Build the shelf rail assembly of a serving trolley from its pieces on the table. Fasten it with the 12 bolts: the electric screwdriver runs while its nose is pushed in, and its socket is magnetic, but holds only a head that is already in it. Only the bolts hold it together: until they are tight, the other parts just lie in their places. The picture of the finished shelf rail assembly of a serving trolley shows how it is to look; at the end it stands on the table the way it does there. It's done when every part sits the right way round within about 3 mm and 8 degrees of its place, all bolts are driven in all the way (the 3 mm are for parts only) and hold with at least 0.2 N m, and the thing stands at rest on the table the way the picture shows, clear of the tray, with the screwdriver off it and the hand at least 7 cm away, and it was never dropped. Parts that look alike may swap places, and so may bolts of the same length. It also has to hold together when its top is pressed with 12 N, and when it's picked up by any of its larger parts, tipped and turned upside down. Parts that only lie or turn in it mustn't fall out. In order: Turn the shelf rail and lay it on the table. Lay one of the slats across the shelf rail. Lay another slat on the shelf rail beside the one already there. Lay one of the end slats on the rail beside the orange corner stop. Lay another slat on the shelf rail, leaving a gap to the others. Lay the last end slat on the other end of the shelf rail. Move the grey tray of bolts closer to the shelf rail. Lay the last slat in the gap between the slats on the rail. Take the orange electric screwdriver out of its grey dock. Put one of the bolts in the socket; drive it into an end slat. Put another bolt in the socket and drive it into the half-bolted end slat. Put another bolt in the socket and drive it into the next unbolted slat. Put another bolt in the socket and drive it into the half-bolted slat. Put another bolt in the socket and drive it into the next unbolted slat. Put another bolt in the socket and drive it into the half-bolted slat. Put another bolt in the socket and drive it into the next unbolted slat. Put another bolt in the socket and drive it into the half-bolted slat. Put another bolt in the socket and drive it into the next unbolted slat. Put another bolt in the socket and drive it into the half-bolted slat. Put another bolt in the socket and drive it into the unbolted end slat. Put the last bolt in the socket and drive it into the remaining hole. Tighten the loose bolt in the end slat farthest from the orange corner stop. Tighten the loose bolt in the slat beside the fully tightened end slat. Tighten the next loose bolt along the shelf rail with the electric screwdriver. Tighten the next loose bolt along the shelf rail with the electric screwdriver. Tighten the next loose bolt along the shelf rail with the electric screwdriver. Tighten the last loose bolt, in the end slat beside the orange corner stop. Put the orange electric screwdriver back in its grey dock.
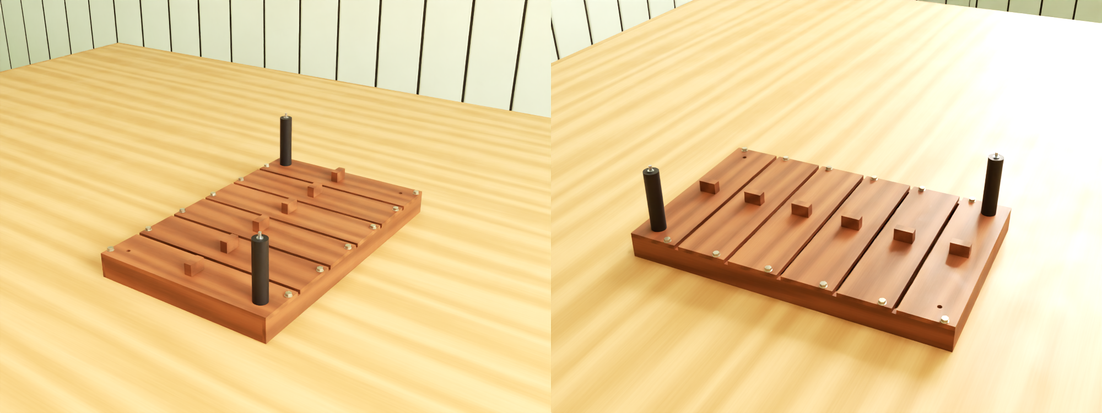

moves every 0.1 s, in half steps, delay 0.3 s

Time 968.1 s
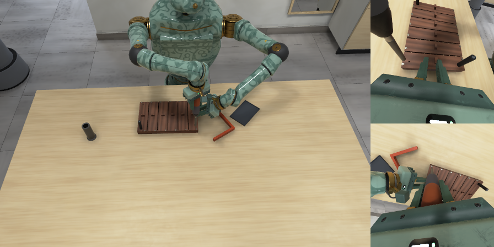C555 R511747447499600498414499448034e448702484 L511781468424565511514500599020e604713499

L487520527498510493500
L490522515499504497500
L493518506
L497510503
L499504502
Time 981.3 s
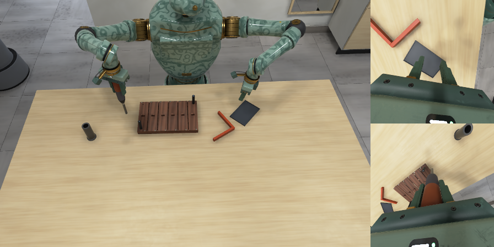C555 R424725449499600499408499540034e387694506 L573771486487599505531500595040e629706532

R395496510502534501500 L520498504
R394494512499534502500
R393496509499534502500
R396496508499532502500
R405496507499530502500
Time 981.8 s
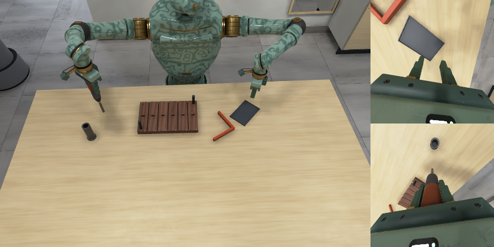C555 R396725451498600500425499566034e377696516 L585769488499600501531499595040e633710540

R418496506500526500500 L501498503
R438496504500520500500
R459496501499512502500
R478496500
R493496502499502502500
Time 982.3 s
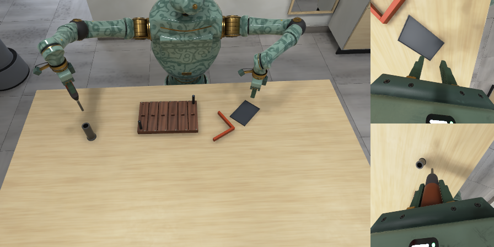C555 R371725453499600500444499583034e374696522 L585769488500600501531499595040e633710540

hold
R502496501
hold
hold
hold
hold
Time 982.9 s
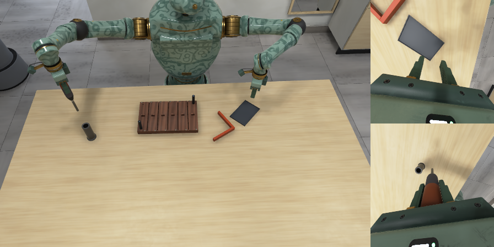C555 R367725453498600500448499585034e374696522 L585769488500600501531499595040e633710540

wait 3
R502496501
R504496495
R510500487
R516504476
R521506469
R527504463
R529504460
R529508460
